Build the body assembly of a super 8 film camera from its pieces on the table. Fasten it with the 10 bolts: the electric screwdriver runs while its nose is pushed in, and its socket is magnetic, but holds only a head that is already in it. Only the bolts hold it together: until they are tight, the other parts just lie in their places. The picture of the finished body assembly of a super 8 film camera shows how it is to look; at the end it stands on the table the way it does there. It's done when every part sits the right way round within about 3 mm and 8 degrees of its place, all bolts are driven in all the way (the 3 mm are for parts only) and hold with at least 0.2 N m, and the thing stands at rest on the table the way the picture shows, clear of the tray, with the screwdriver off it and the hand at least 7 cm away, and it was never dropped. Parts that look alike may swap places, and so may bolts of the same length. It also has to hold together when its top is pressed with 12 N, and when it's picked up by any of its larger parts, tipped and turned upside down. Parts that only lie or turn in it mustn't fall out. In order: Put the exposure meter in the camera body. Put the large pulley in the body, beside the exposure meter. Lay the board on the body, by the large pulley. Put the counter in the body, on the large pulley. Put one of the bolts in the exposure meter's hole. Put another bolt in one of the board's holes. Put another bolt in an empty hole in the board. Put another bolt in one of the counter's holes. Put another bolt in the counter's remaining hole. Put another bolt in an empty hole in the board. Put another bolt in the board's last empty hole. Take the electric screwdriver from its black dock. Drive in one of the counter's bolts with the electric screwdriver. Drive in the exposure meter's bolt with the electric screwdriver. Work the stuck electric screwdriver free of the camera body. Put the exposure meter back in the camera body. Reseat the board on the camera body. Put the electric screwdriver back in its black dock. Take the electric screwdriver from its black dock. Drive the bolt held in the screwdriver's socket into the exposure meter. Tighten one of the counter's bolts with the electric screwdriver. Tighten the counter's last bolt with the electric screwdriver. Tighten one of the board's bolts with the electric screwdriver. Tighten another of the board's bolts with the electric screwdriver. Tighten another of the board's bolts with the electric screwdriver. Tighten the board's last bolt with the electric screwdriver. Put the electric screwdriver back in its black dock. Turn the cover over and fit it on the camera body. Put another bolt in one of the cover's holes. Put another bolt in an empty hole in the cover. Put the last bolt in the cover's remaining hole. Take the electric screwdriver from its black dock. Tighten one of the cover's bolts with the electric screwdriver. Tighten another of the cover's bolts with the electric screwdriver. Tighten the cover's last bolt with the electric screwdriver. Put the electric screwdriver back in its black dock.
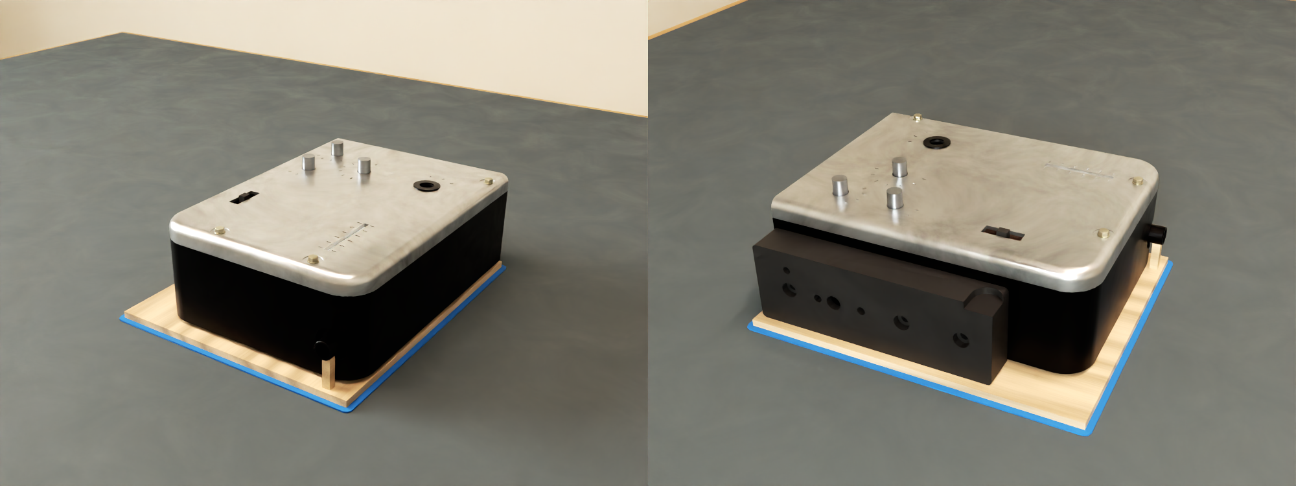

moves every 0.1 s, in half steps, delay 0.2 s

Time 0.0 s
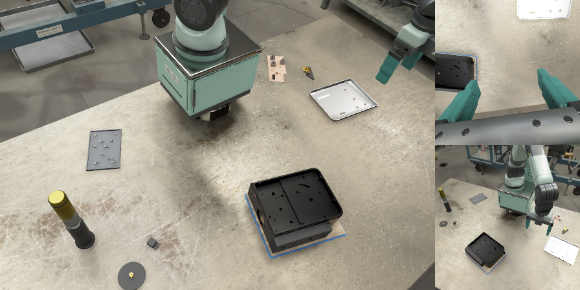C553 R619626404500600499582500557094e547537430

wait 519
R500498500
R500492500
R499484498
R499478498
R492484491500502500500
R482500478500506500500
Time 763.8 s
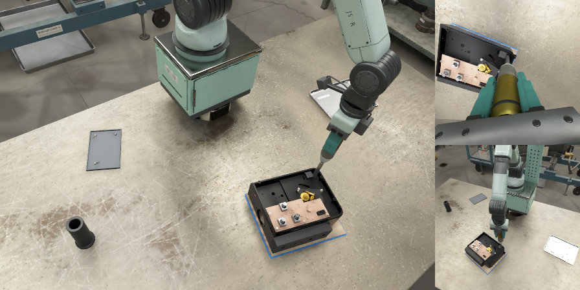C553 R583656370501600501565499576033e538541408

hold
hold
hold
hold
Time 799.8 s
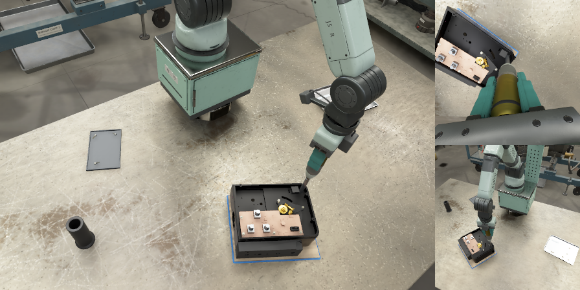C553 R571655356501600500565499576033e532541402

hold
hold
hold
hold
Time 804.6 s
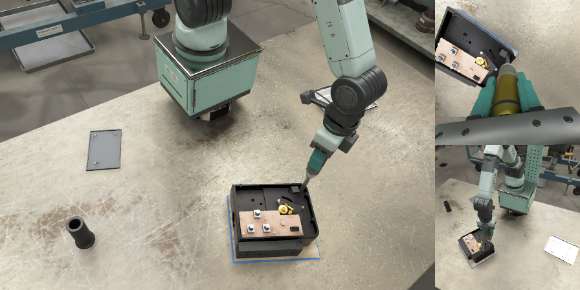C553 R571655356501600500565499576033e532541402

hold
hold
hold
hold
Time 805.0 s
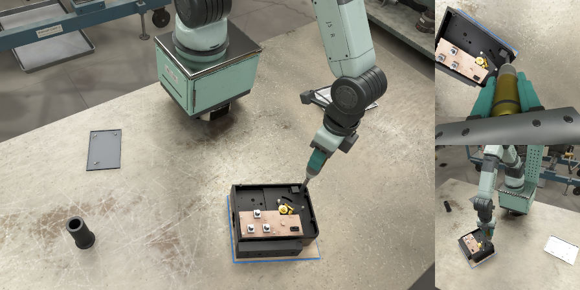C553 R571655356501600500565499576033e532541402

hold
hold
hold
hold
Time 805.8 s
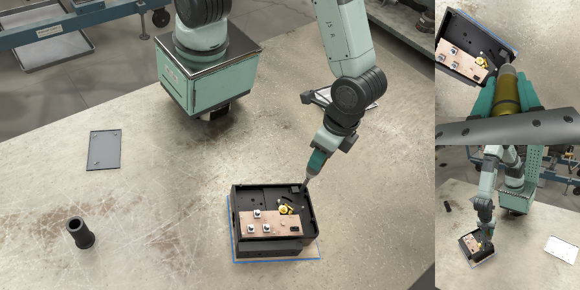C553 R571655356501600500565499576033e532541402

hold
hold
hold
hold
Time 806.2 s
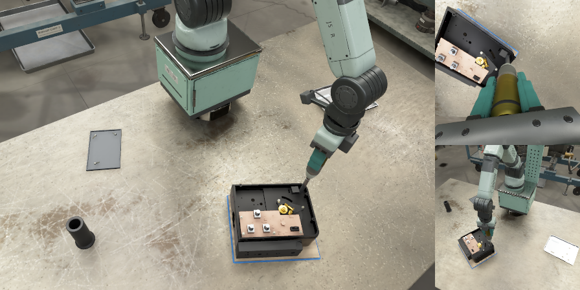C553 R571655356501600500565499576033e532541402

hold
hold
hold
hold
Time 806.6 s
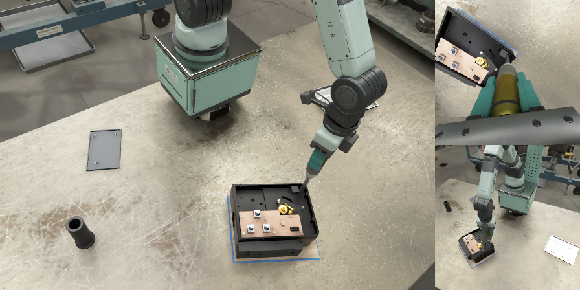C553 R571655356501600500565499576033e532541402

hold
hold
hold
hold
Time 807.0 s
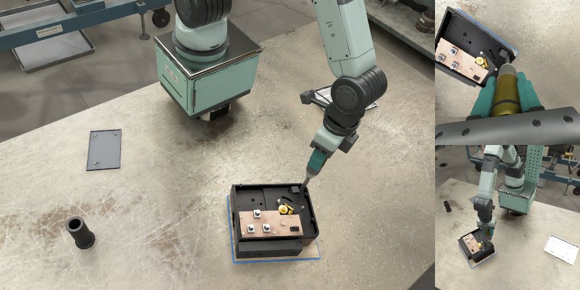C553 R571655356501600500565499576033e532541402

hold
hold
hold
hold
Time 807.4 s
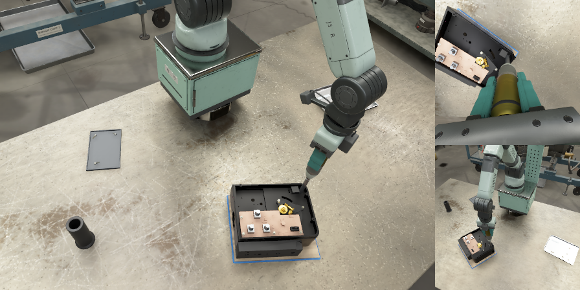C553 R571655356501600500565499576033e532541402

hold
hold
hold
hold
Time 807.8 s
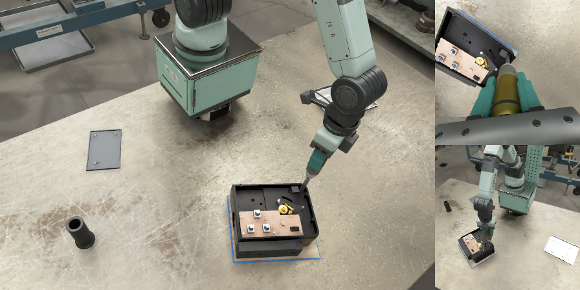C553 R571655356501600500565499576033e532541402

hold
hold
hold
hold
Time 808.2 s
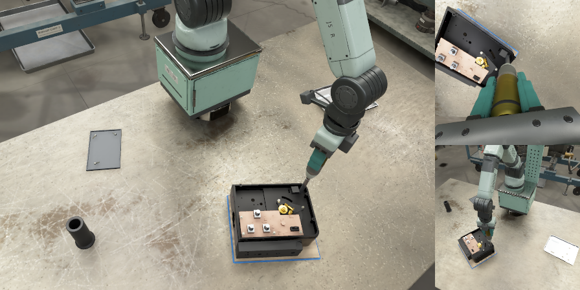C553 R571655356501600500565499576033e532541402

hold
hold
hold
hold
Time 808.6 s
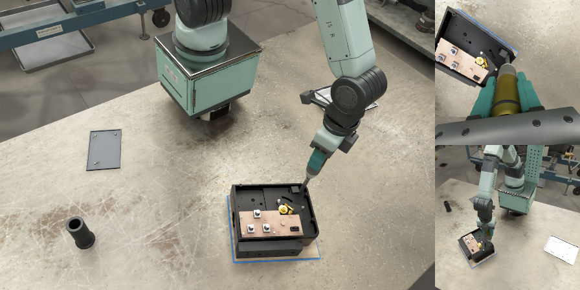C553 R571655356501600500565499576033e532541402

hold
hold
hold
hold
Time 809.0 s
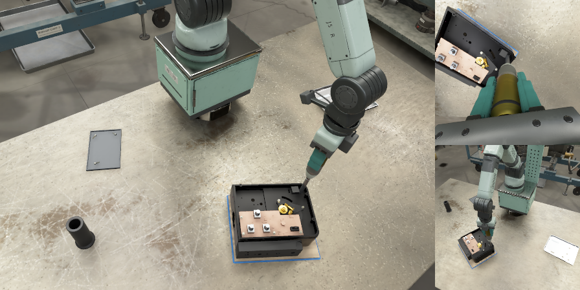C553 R571655356501600500565499576033e532541402

hold
R502498503500500500500
hold
hold
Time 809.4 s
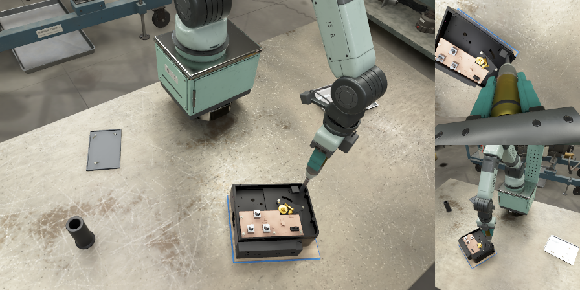C553 R571655356501600500565499576033e532541402

hold
hold
hold
hold
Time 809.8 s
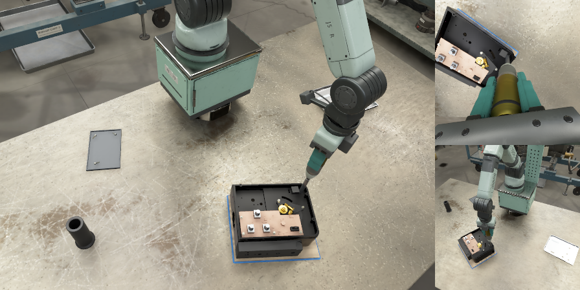C553 R571655356501600501565499576033e532541402

hold
hold
hold
hold
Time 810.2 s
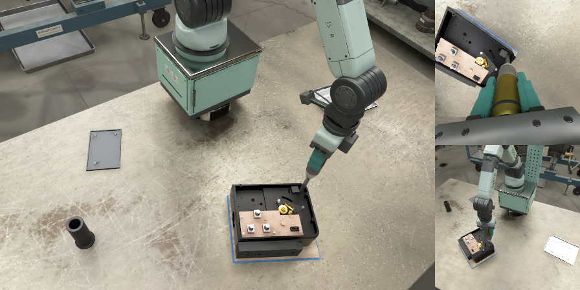C553 R571655356501600501565499576033e532541402

hold
hold
hold
hold
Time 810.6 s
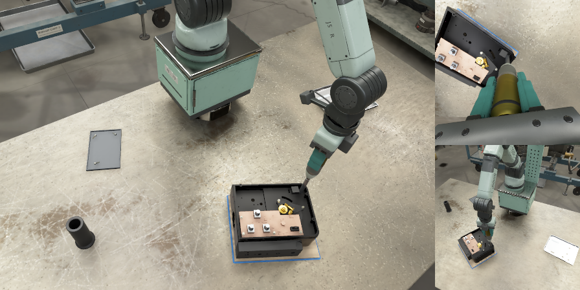C553 R571655356501600501565499576033e532541402

hold
hold
hold
hold
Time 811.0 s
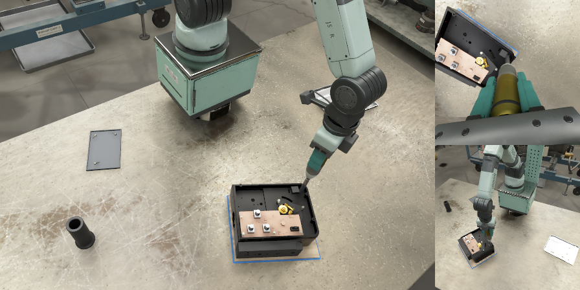C553 R571655356501600501565499576033e532541402

hold
hold
hold
hold
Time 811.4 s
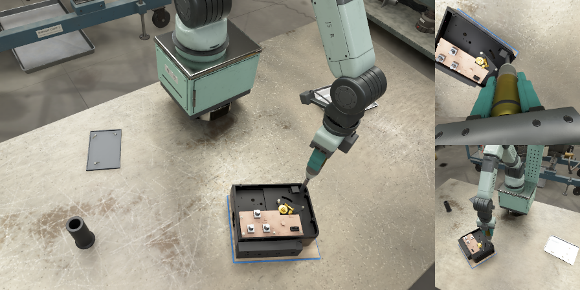C553 R571655356501600501565499576033e532541402

hold
hold
hold
hold
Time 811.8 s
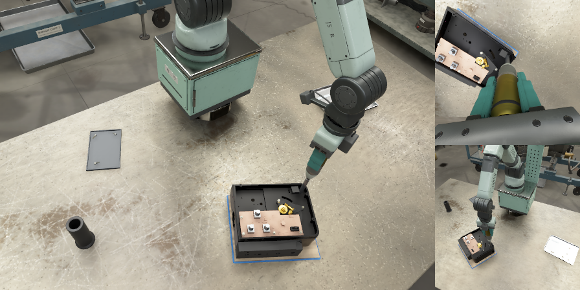C553 R571655356501600501565499576033e532541402

hold
hold
hold
hold
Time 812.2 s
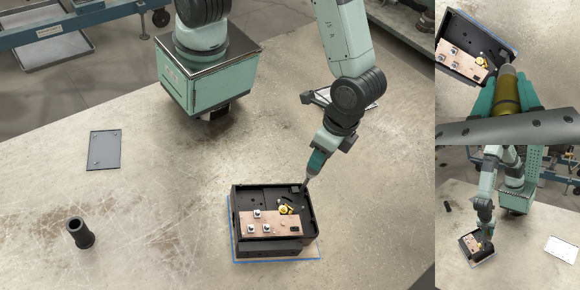C553 R571655356501600501565499576033e532541402

hold
hold
hold
hold
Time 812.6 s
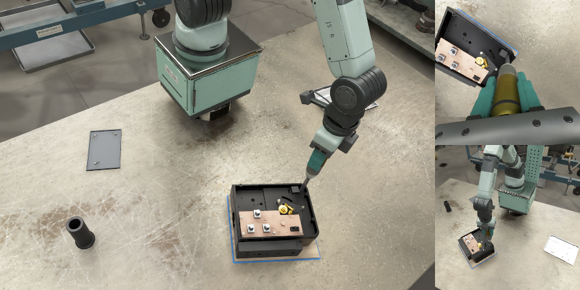C553 R571655356501600501565499576033e532541402

hold
hold
hold
hold
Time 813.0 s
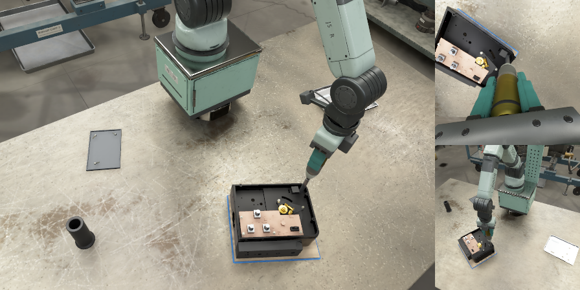C553 R571655356501600501565499576033e532541402

hold
hold
hold
hold
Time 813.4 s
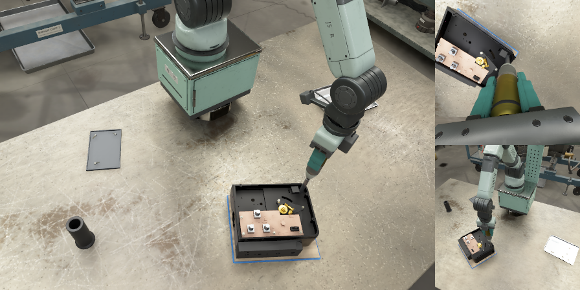C553 R571655356501600501565499576033e532541402

hold
hold
hold
hold
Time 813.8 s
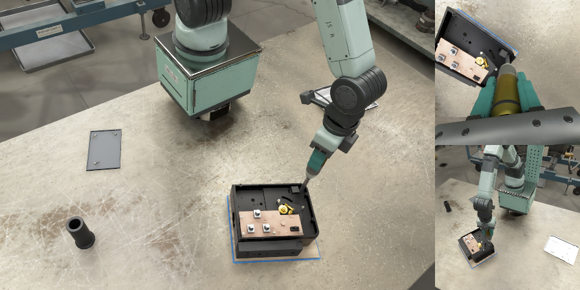C553 R571655356501600501565499576033e532541402

hold
hold
hold
hold
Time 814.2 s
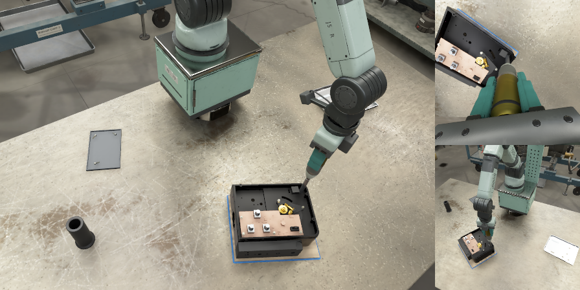C553 R571655356501600501565499576033e532541402

hold
hold
hold
hold
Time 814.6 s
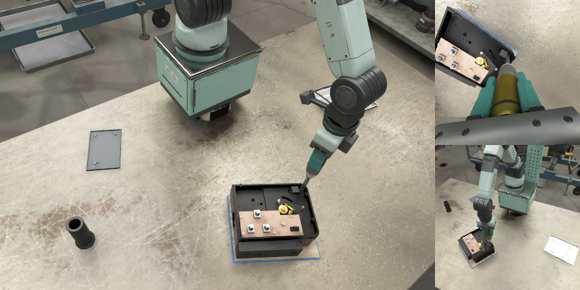C553 R571655356501600501565499576033e532541402

hold
hold
hold
hold
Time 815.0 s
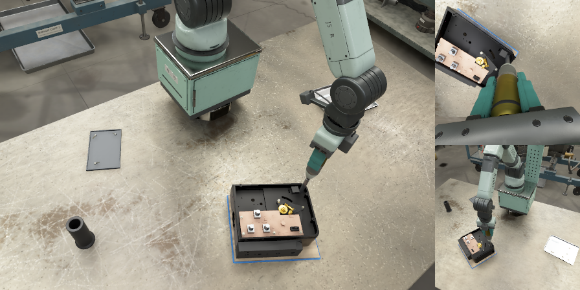C553 R571655356501600501565499576033e532541402

hold
hold
hold
hold
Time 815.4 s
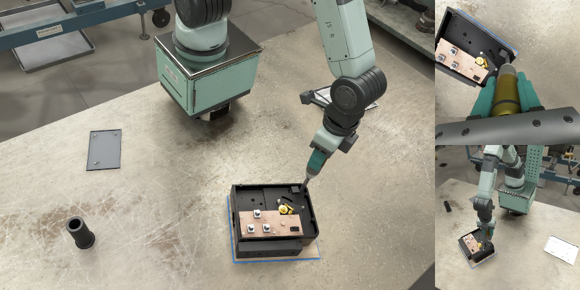C553 R571655356501600501565499576033e532541402

hold
hold
hold
hold
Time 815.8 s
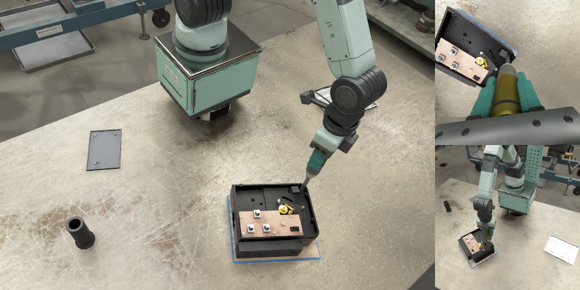C553 R571655356501600501565499576033e532541402

hold
hold
hold
hold
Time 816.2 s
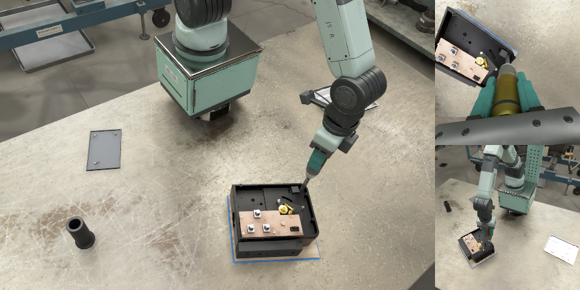C553 R571655356501600501565499576033e532541402

hold
hold
hold
hold
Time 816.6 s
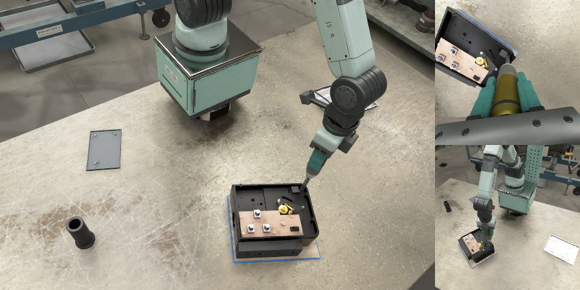C553 R571655356501600501565499576033e532541402

hold
hold
hold
hold
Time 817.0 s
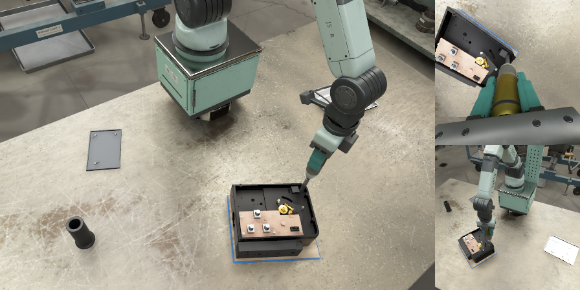C553 R571655356501600501565499576033e532541402

hold
hold
hold
hold
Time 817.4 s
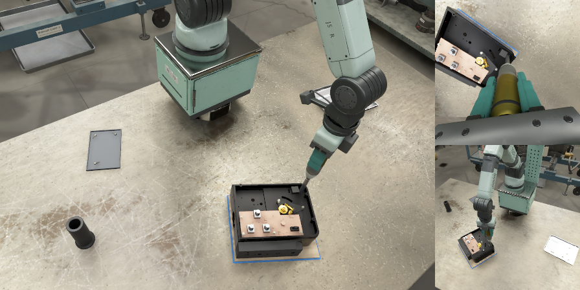C553 R571655356501600501565499576033e532541402

hold
hold
hold
hold
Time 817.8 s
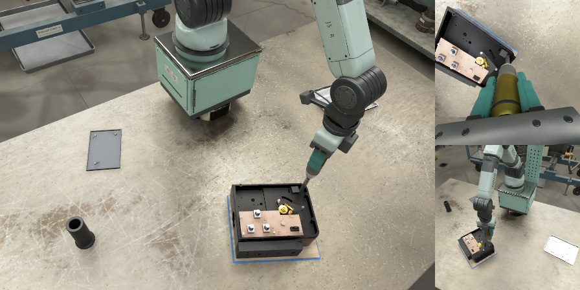C553 R571655356501600501565499576033e532541402

hold
hold
hold
hold
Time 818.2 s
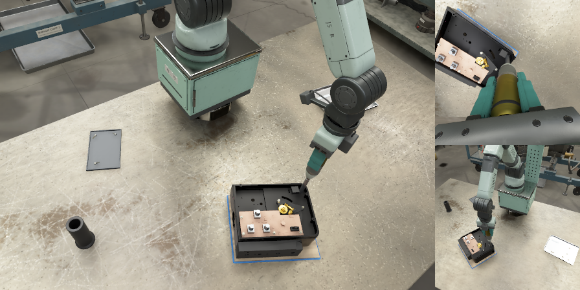C553 R571655356501600501565499576033e532541402

hold
hold
hold
hold
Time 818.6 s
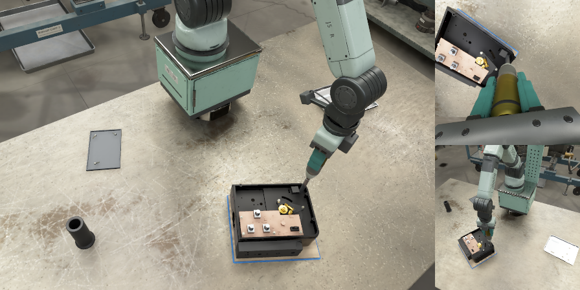C553 R571655356501600501565499576033e532541402

hold
hold
hold
hold
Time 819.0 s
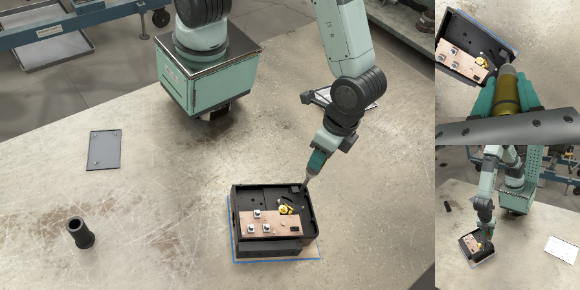C553 R571655356501600501565499576033e532541402

hold
hold
hold
hold
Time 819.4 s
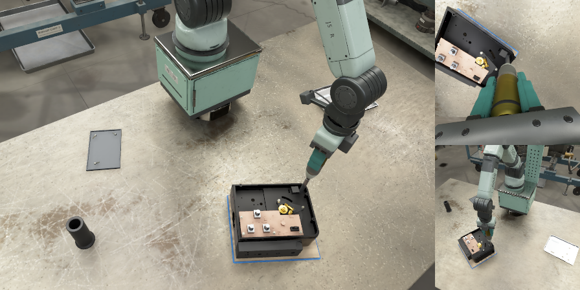C553 R571655356501600501565499576033e532541402

hold
hold
hold
hold
